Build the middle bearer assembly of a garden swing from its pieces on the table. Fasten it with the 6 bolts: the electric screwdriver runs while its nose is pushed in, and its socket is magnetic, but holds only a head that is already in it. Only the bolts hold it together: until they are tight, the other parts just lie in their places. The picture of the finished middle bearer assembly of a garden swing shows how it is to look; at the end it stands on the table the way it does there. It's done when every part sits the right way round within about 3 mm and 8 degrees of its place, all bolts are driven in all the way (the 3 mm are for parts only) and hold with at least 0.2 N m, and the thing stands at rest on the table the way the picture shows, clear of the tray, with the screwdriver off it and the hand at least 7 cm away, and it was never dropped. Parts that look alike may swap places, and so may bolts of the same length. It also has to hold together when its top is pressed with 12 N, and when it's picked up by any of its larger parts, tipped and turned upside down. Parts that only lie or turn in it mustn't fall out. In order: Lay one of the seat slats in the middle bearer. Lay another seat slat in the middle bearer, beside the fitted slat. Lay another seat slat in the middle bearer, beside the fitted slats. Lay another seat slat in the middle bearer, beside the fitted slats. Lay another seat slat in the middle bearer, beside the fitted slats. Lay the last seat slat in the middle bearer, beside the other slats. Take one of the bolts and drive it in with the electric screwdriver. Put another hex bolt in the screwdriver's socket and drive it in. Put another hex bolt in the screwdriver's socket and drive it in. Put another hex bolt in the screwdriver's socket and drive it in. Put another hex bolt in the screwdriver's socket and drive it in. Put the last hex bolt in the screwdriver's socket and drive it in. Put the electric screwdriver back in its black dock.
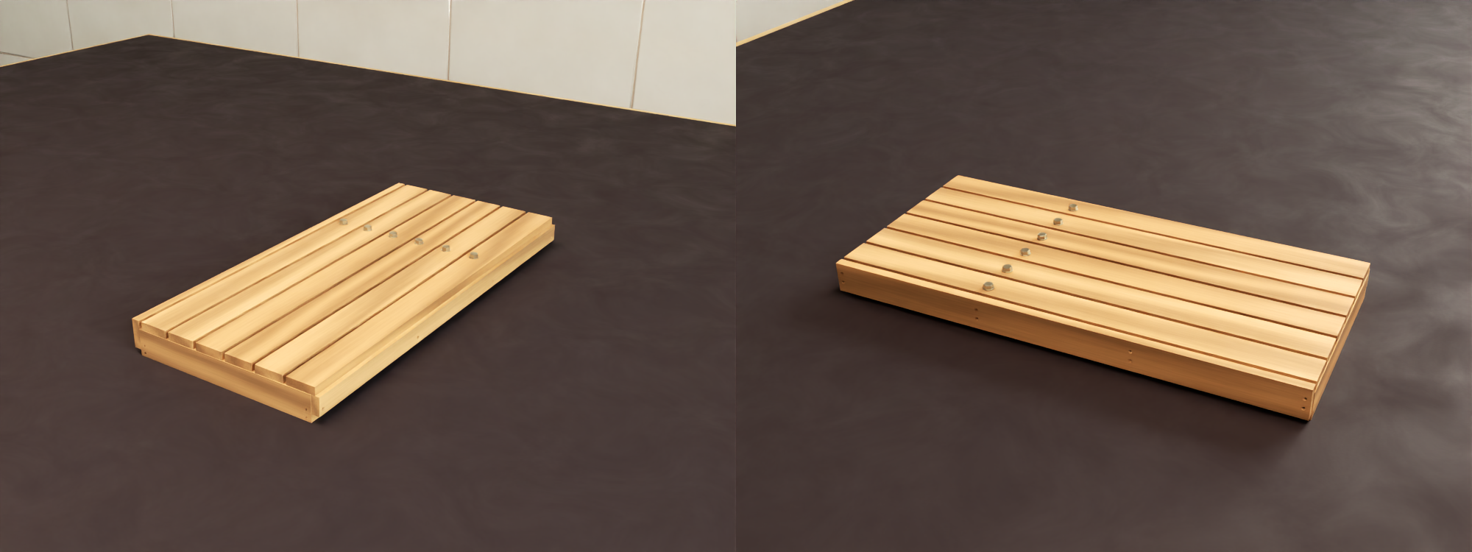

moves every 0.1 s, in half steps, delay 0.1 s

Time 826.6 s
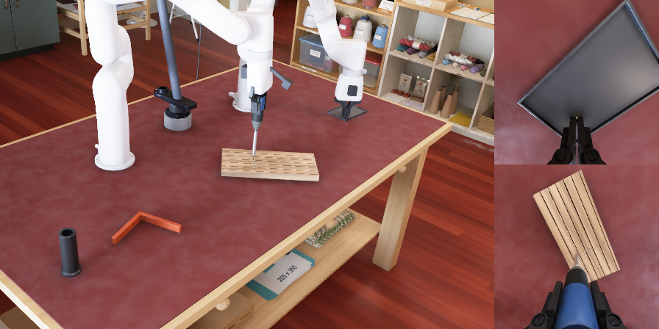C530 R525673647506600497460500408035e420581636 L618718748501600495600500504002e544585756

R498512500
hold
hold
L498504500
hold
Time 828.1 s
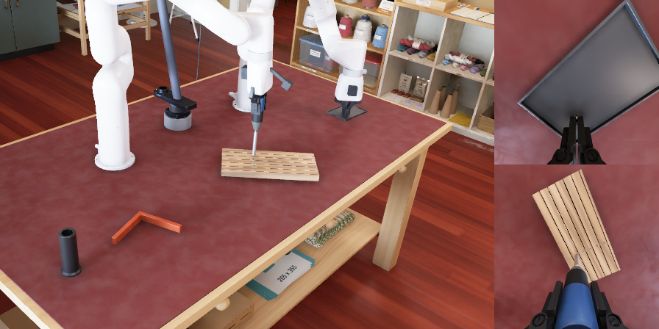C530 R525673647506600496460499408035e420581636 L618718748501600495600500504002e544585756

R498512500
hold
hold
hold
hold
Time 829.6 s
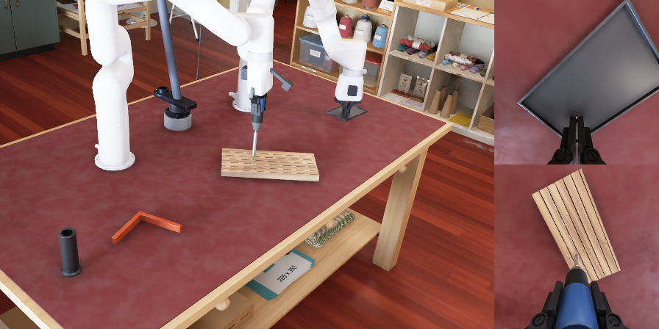C530 R525674647506600496460499409035e420581636 L618718748501600495600500504002e544585756

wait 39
R496504503500500498500 L498496500
R495496507495500497500 L498482500
R491496520487498494500 L505460491502510500500
R486500535478500490500 L512442478502526500500
R479504546469500487500 L519438454502550502500
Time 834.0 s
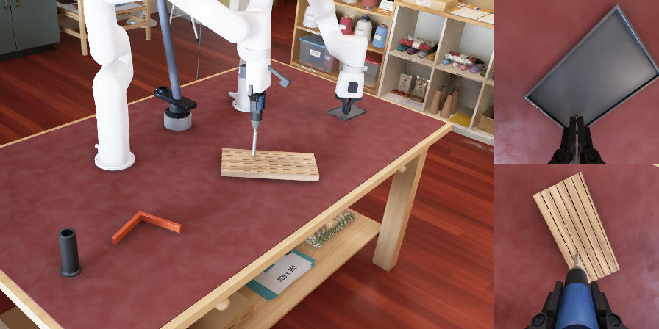C530 R524673650509599490460495409035e419581636 L618713747500600495600500499002e541584756

R478508550467500485500 L524446435500568502500
R476512553467500485500 L523456419502582502500
R474518553467498487500 L521462421502582500500
R474522553467498487500 L515468422502582500500
R474524551467500487500 L514468429502584498500
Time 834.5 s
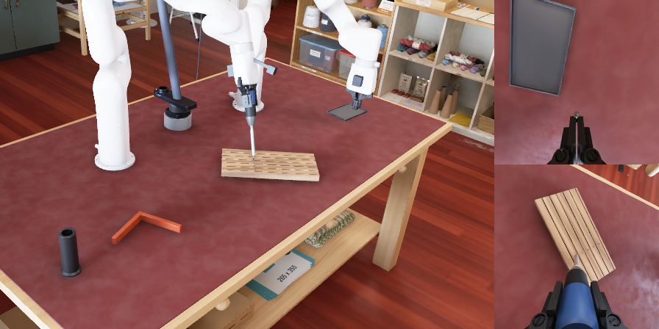C530 R518675661522590463458475413035e417581639 L623702731498600497584501446002e538583754

R483500545474498488500 L507472432504584497500
R499464533484498490500 L505470436501582496500
R528426520501494492500 L499468435501582494500
R543412515513486492500 L494470440501580492500
R558402506521482490500 L488472439500580488500
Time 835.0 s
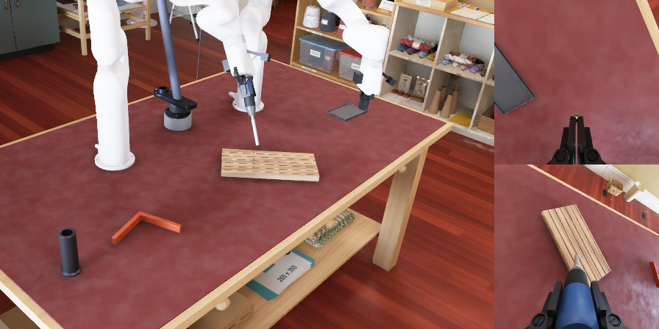C530 R517672671532579448457464418035e420582641 L625694714500600500526500403002e539584752

R561402504525480492500 L484474444500580488500
R563400500529478491500 L477474449498578486500
R560400496531476489500 L474474454494576487500
R557406488531476489500 L471476458491572485500
R552416481531476491500 L469478461489570486500
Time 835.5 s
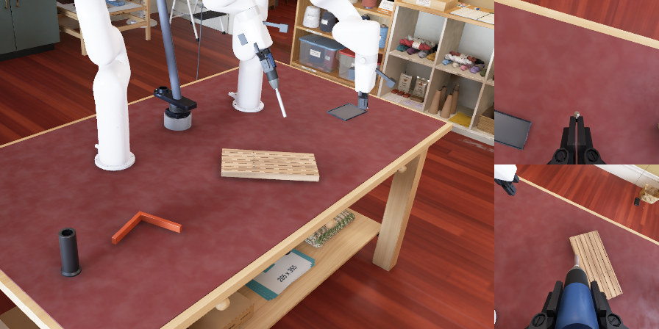C530 R532647672546585474471487405035e411581639 L620687700510599495457500410002e532582752

R548424472531476493500 L467478461487570486500
R539430469531476493500 L468478467484568489500e459498509
R534438464533476492500 L462480468482564489500
R533446458533476492500 L460478470480562489500
R532456448534476494500 L459480472478560491500
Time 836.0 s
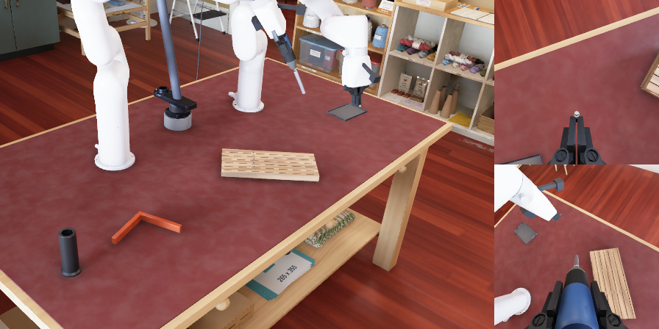C530 R544627665553584511494517402035e408581635 L611681690513596474411500455002e521581755

R527464443532476495500 L461478476477556494500
R525480445530478495500 L458480479477554498500
R524500463524482496500 L456482481477552498500
R522518486514490500500 L455484485476550502500
R518516501506496499500 L455486487476546504500
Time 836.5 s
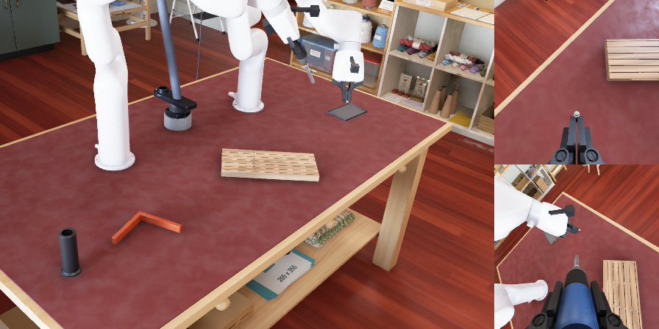C530 R551623653551576540512540409035e413581632 L600676684500588452400501502002e515581760

R511510504 L458482489475544506500
L458484489475544506500
L460484491477544508500
L460484491477544510500
L462484492480542514500
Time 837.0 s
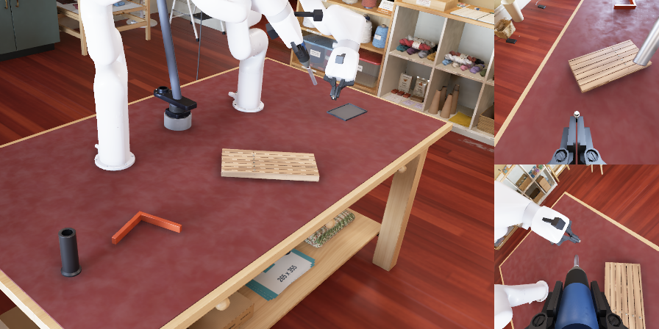C530 R553625654551575542513541410035e416581632 L590672681478577440407501536002e517581761

R498500498502500498500 L461486494482540515500
L462484492482538515500
L466486493486534513500
L475490496490526512500
L482492499493518507500
